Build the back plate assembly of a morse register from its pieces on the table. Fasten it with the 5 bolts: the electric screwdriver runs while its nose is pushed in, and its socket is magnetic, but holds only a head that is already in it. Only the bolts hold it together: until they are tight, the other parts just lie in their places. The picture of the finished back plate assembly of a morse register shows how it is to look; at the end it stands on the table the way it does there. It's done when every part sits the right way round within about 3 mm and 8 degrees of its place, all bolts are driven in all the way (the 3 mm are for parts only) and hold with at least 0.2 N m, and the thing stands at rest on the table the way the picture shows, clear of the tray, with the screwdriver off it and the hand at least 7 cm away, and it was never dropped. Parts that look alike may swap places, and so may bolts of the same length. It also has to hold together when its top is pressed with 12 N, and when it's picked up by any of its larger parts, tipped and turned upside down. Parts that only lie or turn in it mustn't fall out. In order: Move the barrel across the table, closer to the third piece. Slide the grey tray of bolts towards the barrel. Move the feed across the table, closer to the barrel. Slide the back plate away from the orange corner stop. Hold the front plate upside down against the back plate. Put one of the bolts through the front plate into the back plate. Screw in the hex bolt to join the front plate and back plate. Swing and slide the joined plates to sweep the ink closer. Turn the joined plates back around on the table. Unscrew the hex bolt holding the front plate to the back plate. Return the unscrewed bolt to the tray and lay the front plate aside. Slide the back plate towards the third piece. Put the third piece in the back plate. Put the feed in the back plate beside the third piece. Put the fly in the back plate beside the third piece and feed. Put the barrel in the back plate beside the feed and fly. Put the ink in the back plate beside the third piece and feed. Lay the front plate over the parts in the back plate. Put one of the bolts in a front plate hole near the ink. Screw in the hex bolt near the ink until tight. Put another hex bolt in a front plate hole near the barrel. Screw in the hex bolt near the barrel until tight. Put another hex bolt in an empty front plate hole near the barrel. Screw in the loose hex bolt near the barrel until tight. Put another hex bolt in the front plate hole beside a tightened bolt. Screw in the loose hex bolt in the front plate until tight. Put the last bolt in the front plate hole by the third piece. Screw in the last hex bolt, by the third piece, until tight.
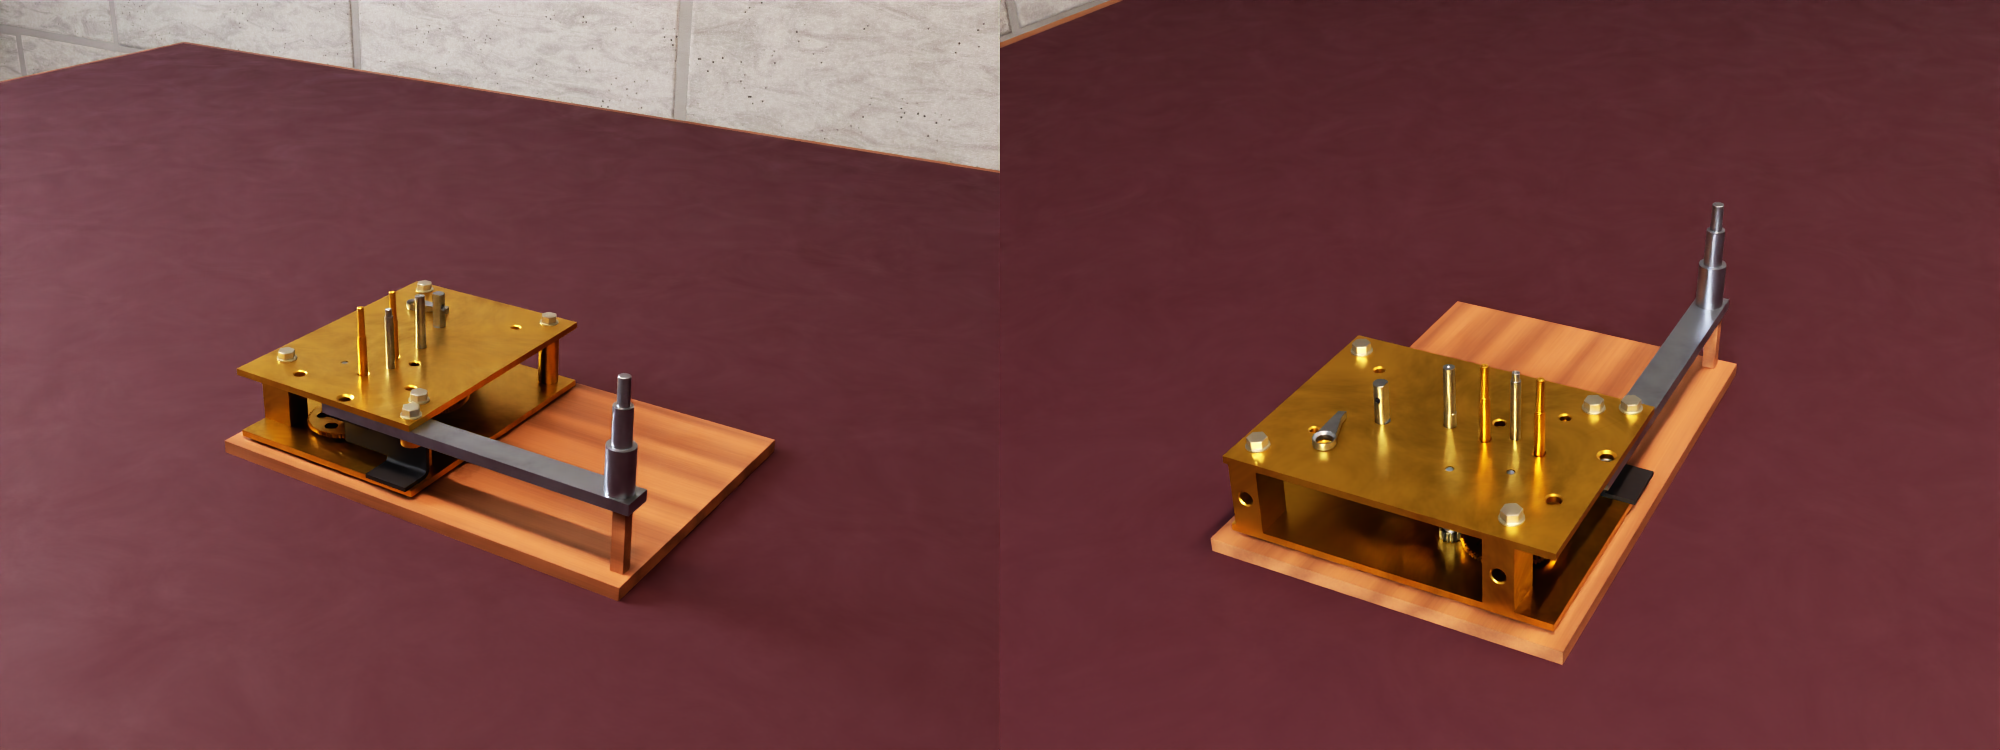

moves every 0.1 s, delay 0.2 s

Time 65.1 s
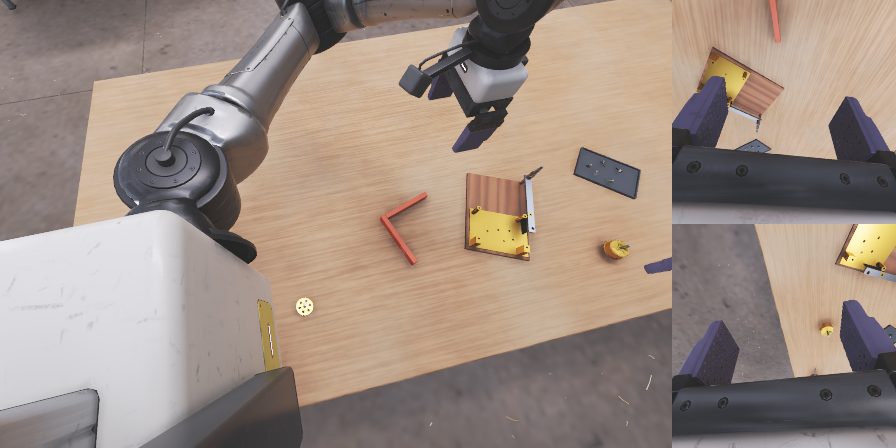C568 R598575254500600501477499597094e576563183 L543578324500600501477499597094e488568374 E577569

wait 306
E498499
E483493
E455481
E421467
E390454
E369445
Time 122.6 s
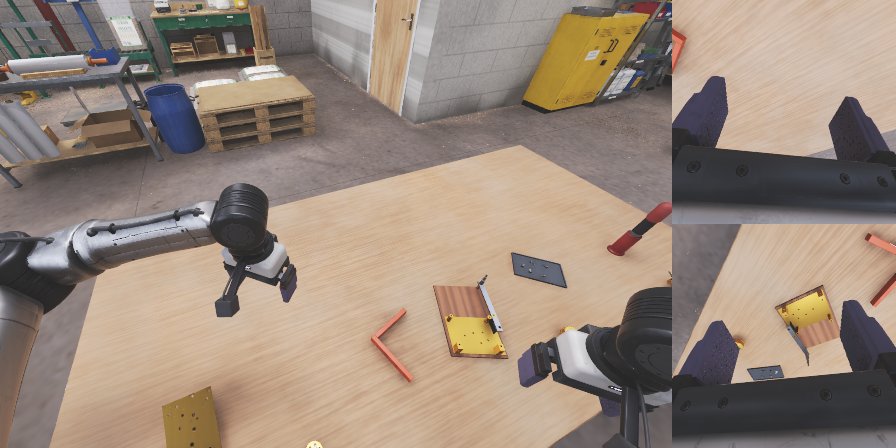C545 R581609275499600500406499534094e632571211 L464609317499600500406499534094e385576300 E520545

B500500552
B500500544
B500500537
B500500528
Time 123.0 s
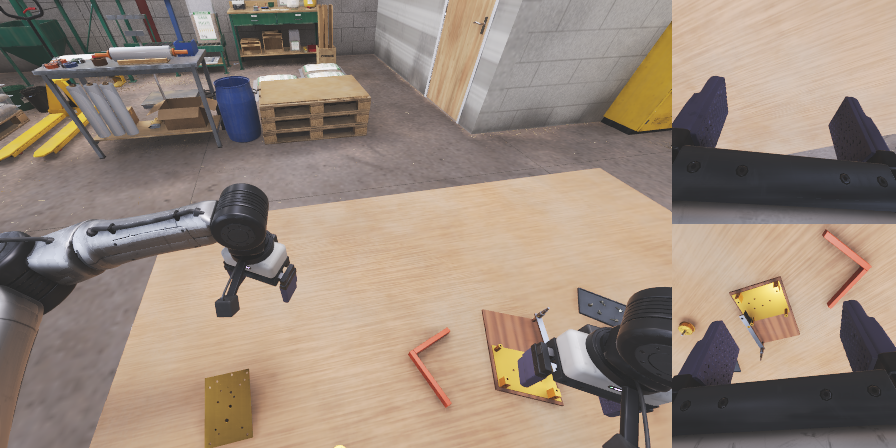C545 R581609275499600500406499534094e632571211 L464609317499600500406499534094e385576301 E520545

B500500519
B500500510
hold
hold
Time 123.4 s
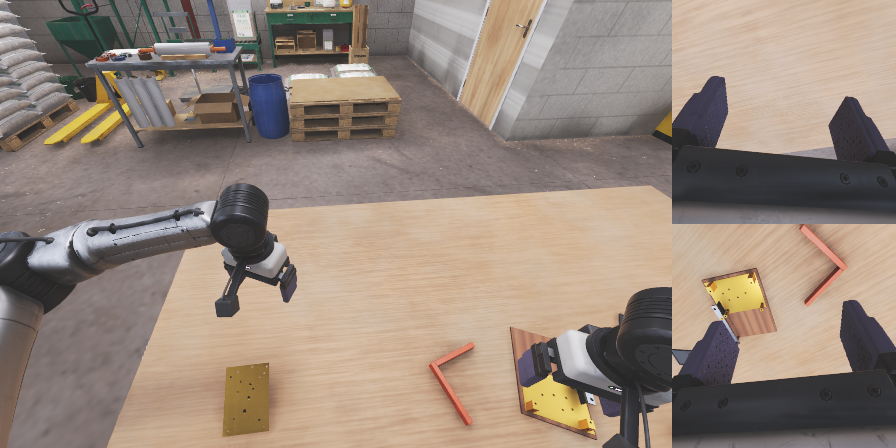C545 R581609275499600500406499534094e632571211 L464609317499600500406499534094e385576301 E520545

hold
hold
hold
hold
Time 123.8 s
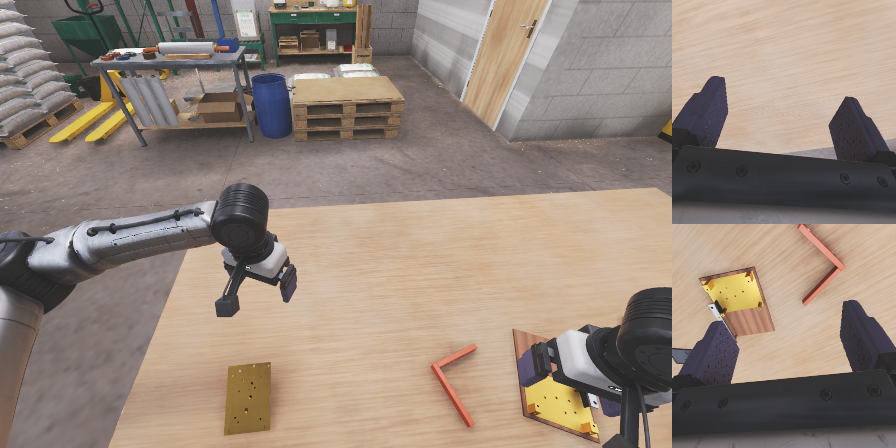C545 R581609275499600501406499534094e632571211 L464609317499600500406499534094e385576301 E520545

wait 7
E490509
E466529
E439552
E424565
E432558
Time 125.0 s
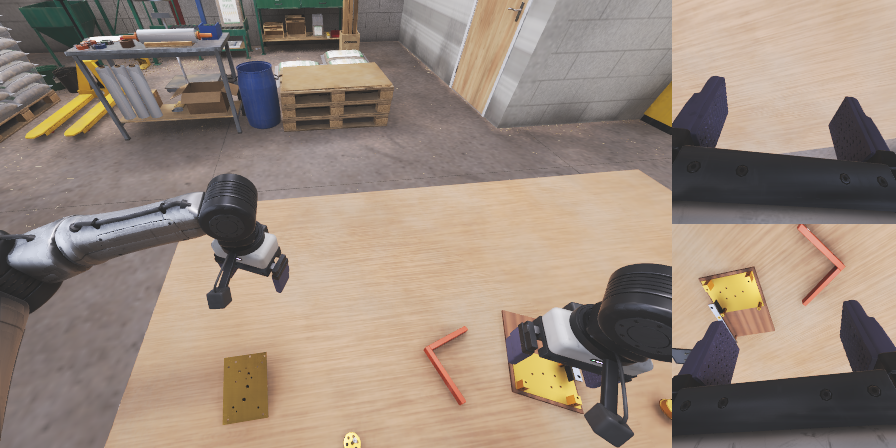C548 R578608282499600500404499527094e633569222 L458608315499600500404499527094e380575293 E516549

hold
hold
hold
hold
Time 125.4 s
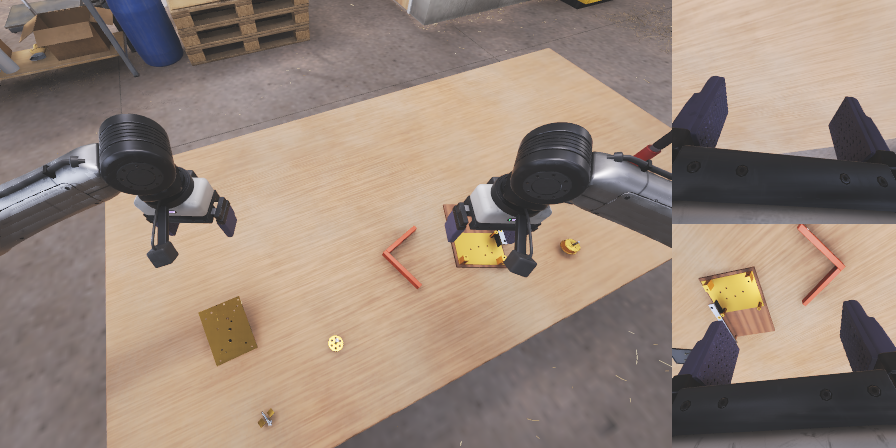C561 R561603305499600500400499501094e630565261 L437604306499600500400499501094e368570264 E501561

hold
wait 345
R502501500499499500472
R508504501498495499500
R516508503496489499500
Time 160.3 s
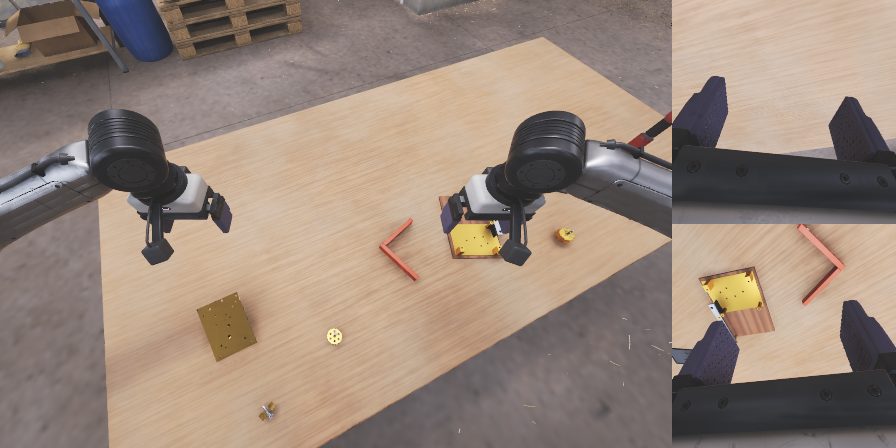C562 R560603306499600500400499500094e630565263 L436603305499600500400499500094e367570263 E500562

R525513505493483498500
R532516506491479497500
R536517507490476497500
R538517507489474496500
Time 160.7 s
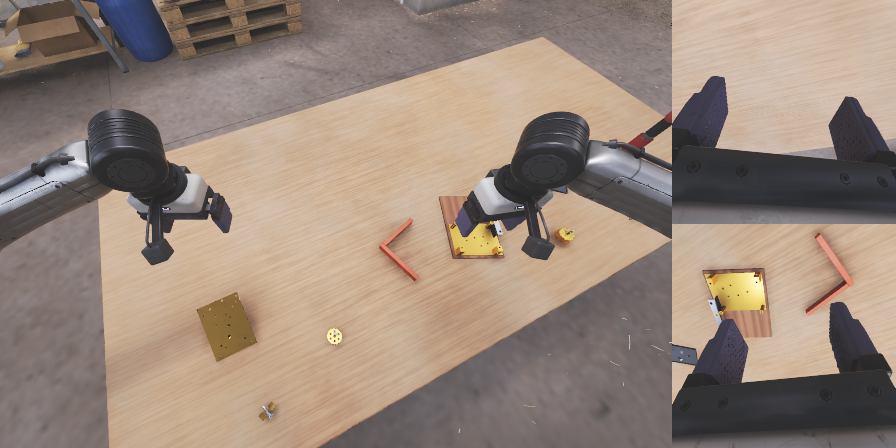C562 R569607307502600492402501480071e631566261 L436603305499600500400499500094e367570263 E500562

R539517507490474495500
R540517507490474494500
R540517506491473492500e501500498
R539516507492473491500 Le500500500
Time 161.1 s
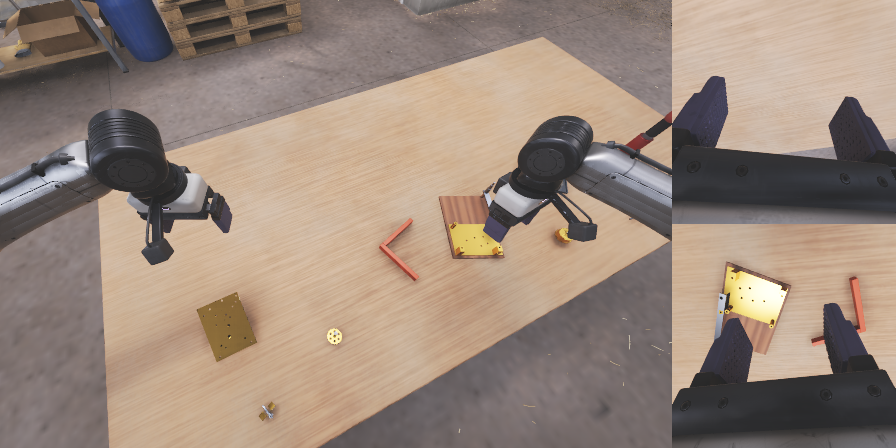C562 R585615310513597480416500445066e633569259 L436603305499600500400499500094e367570263 E500562

R539516508493473491500e502500498
R540517508493474491500
R541516509495474490500
R541519509496473489500
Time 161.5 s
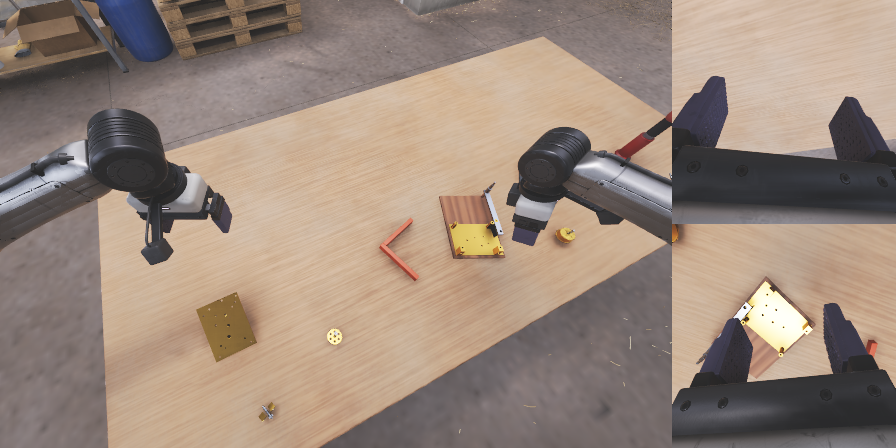C562 R602621313534592478444500417066e633568258 L436602305499600500400499500094e367570263 E500562

R539520509497473488500
R539519510498473488500
R539518511499473488500e507500489
R539517511500474488500
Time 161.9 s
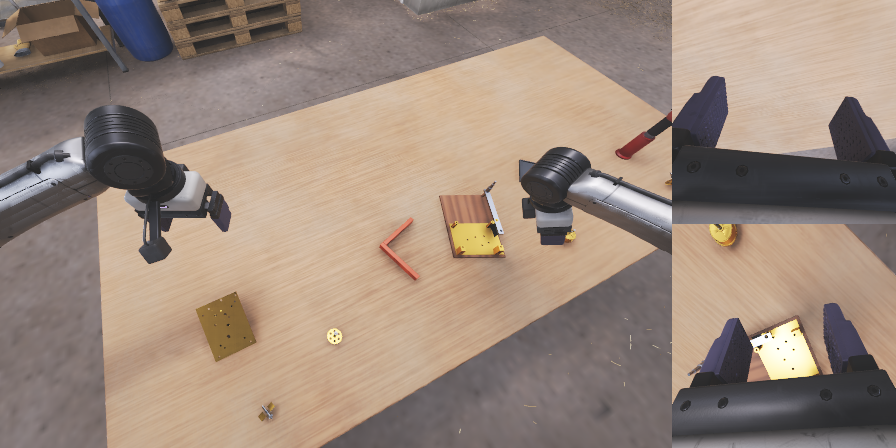C562 R619629317554583489480501402066e635570255 L436602305499600500400499500094e367570263 E500562

R538517511502474489500
R537518511503473489500
R537518512504473489500
R537518512505473489500
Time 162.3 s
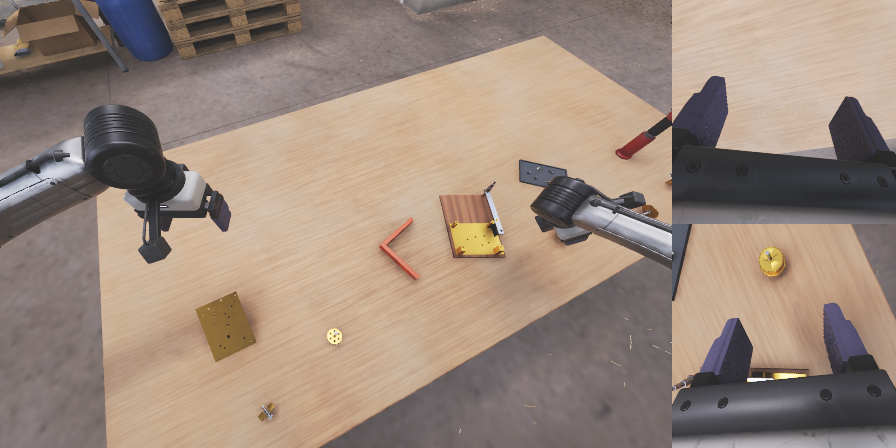C562 R636636322567573513518501402066e638570250 L436602305499600500400499500094e367570263 E500562

R537518513505473490500
R535519511505476491500e505504486
R530522507504483494500
R522525505502490497500
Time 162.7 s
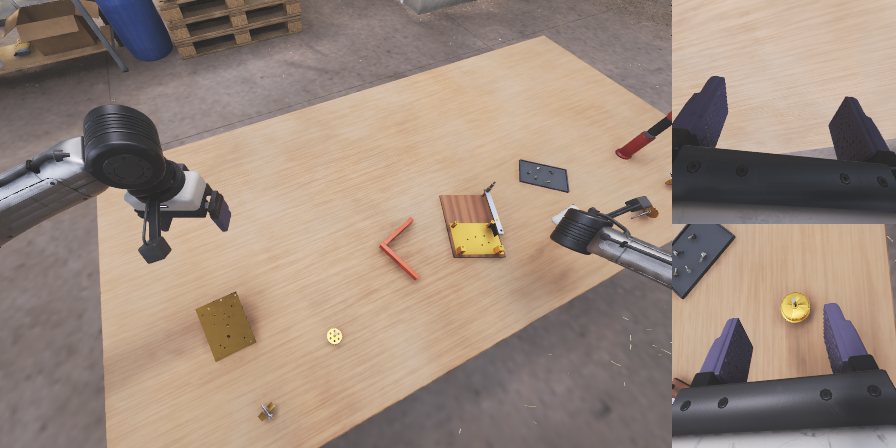C562 R653644327567560543554500416066e642573242 L436602305499600500400499499094e367570263 E500562

R513523504
R507515503
R503508501
hold
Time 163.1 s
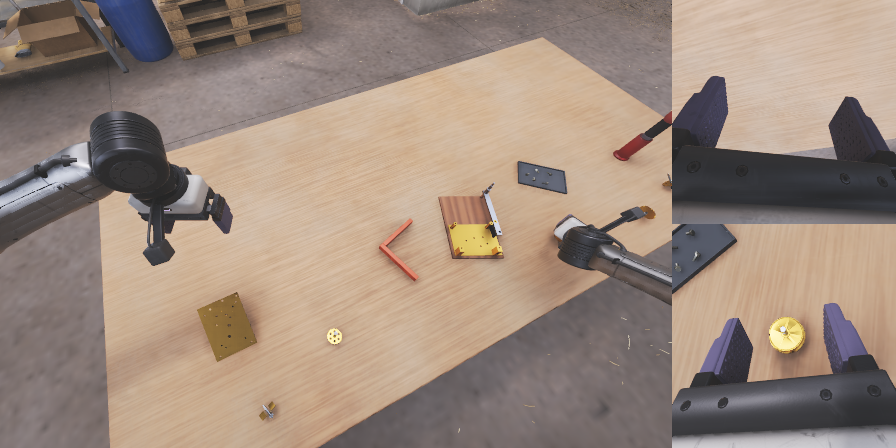C562 R661655329564556553564499423066e642578241 L436604305499600500400499499094e367571263 E500562

R500500500
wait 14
R500501500500500500492
R499506500
R496514500
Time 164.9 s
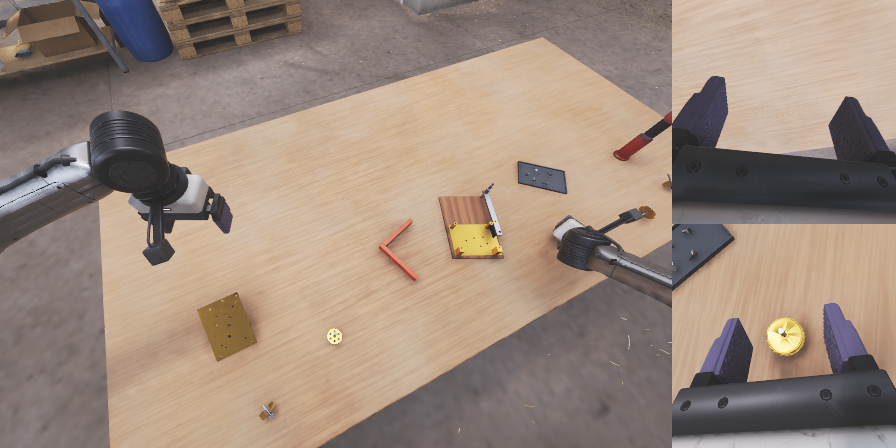C562 R662656330563556553564500423066e641579242 L436604305499600500400499500094e367571263 E500562

R496517500
R498516501
R503512503
R505509505
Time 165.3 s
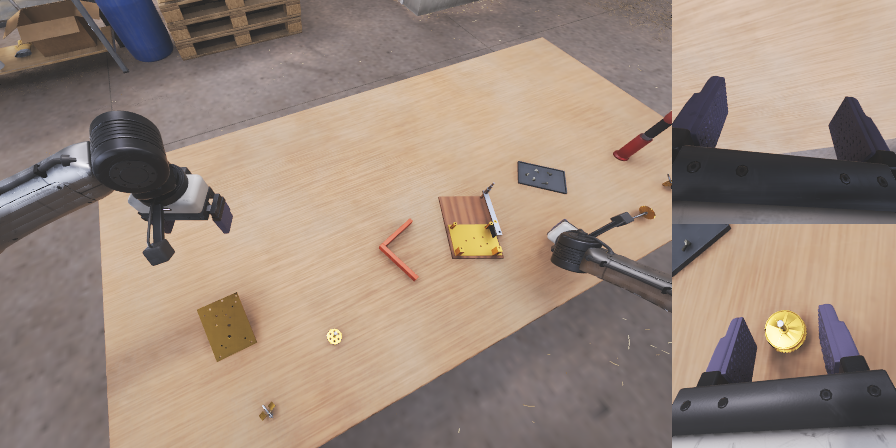C562 R661661330563556553564500423058e640581244 L436604305499600500400499499094e367571263 E500562

R507507506
R507507506
R505504505
hold
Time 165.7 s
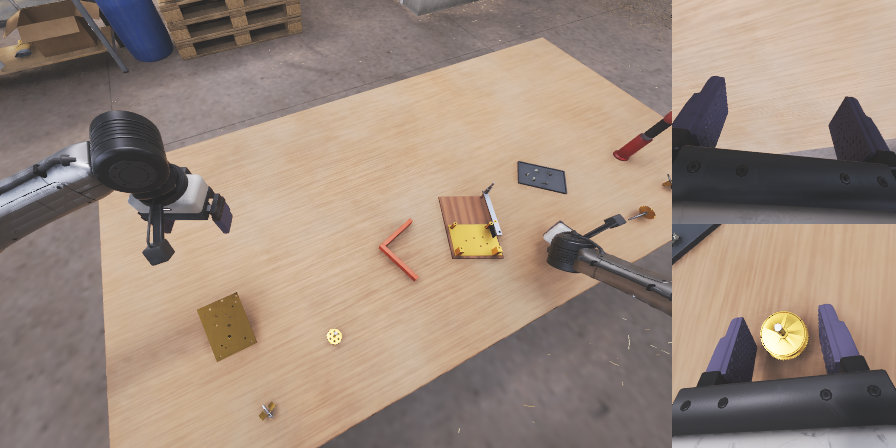C562 R663665331563556553564500423058e638584247 L436604305499600500400499500094e367571263 E500562

hold
R500500500501500500493
hold
R500500500500500500500
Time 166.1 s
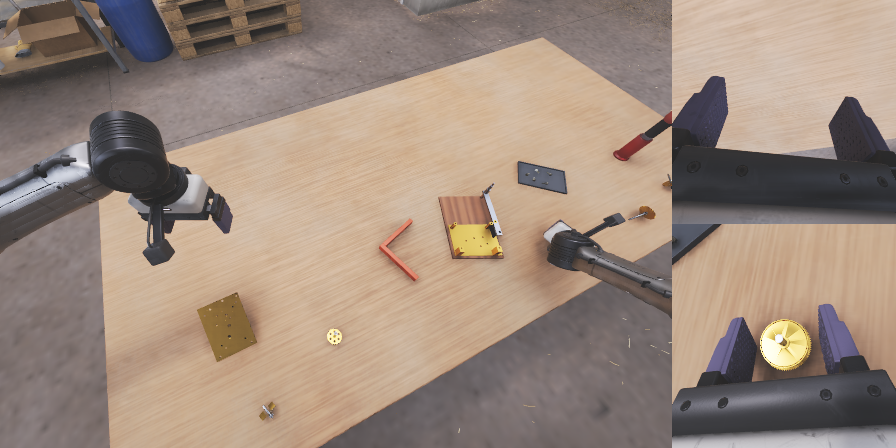C562 R664666333563556553564500423058e637585248 L436604305499600500400499500094e367571263 E500562

hold
R500500500500500500493
hold
R500500499500500500493
